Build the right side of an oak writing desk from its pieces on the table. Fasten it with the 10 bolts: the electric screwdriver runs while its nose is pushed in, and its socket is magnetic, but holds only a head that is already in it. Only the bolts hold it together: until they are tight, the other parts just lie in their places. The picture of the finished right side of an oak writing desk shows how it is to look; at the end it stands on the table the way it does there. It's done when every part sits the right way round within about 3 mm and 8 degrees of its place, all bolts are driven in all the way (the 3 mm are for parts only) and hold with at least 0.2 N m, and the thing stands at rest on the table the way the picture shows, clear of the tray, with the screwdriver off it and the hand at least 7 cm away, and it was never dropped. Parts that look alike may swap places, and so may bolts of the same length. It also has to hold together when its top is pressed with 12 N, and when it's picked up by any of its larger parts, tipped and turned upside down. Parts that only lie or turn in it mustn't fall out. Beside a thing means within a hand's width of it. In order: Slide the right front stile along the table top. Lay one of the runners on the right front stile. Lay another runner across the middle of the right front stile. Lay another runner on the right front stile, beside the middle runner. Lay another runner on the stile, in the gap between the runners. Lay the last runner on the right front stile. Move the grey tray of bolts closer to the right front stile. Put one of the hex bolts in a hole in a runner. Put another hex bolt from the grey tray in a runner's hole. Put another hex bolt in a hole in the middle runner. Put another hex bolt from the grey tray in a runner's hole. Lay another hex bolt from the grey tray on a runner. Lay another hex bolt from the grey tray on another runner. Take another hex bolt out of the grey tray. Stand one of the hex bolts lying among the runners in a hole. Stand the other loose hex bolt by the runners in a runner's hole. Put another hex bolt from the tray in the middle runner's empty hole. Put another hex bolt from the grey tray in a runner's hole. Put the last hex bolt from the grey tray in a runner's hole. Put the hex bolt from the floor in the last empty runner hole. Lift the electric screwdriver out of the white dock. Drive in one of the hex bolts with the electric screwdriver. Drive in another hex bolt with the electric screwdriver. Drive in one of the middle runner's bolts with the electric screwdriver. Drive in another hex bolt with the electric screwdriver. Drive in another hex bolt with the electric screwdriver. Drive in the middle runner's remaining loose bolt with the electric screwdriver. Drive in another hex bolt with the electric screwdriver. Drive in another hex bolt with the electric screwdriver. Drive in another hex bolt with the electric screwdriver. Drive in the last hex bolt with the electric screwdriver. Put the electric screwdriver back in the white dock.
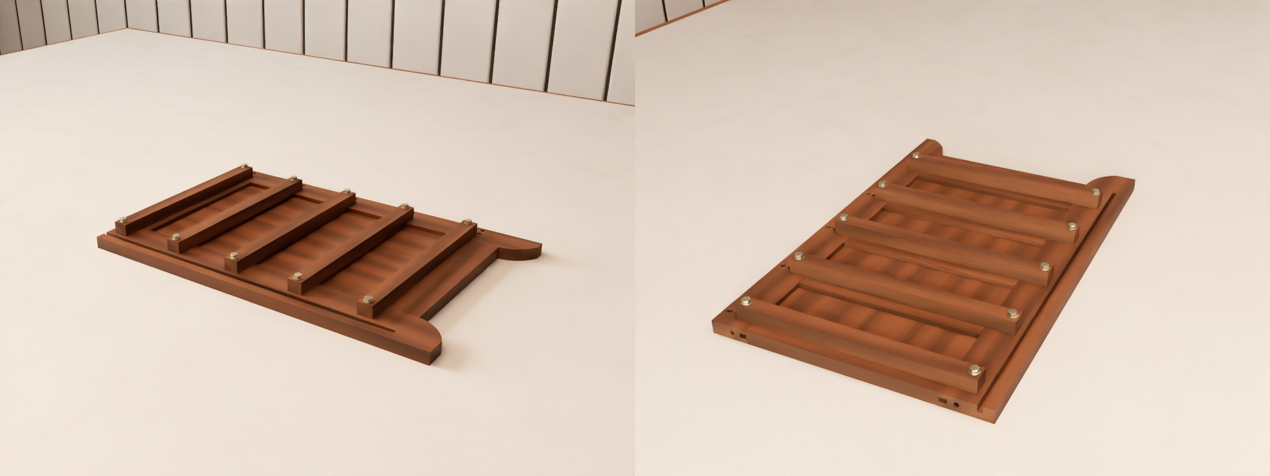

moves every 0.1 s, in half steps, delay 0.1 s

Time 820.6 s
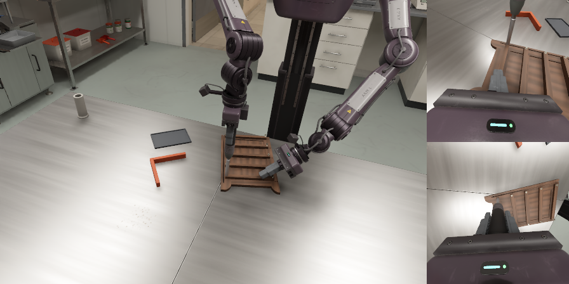C537 R515636439499600501516499599031e499532503 L544672438419556484482501598000e644579480

hold
hold
R500510502
hold
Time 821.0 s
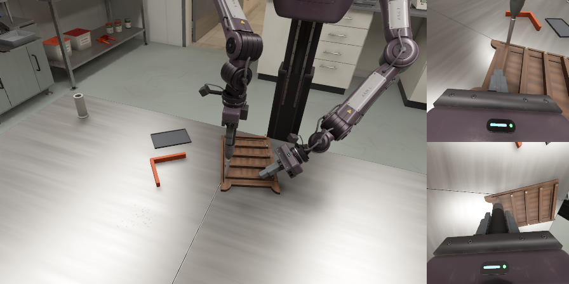C537 R515636439499600501516499599031e499532503 L544672438419556484482501598000e644579480

hold
R498508502
hold
hold
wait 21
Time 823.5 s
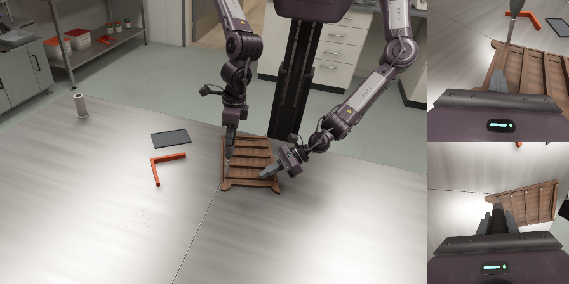C537 R515636439499600501516499599031e499532503 L544672438419556484482501598000e644579480

hold
hold
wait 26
R500506500
R500502500
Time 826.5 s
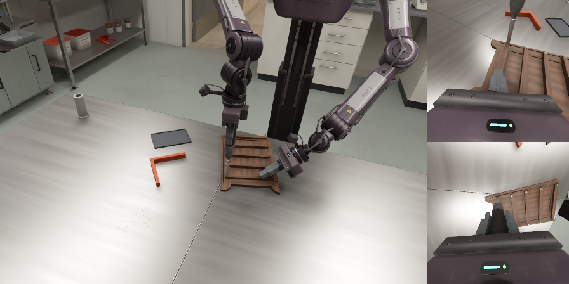C537 R515636439499600501516499599031e499532503 L544672438419556484482501598000e644579480

R500496502
R500490502
R500484502e498484500
R501474504
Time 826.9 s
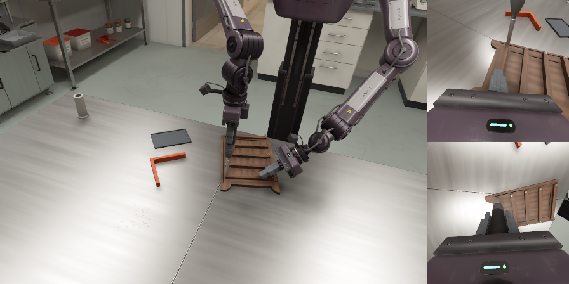C537 R515635439499600501516499599031e499532503 L544672438419556485482500598000e645579480

R512472514
R527478524
R546486534
R561494544
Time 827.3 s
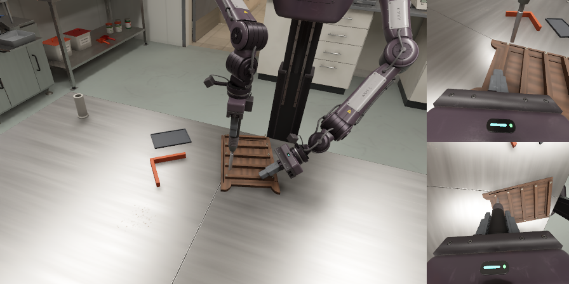C537 R519630443499600500516500599031e496528504 L544672438419556484482501598000e644578480

R568498551
R568500553
R568500553
R568500551e511502493
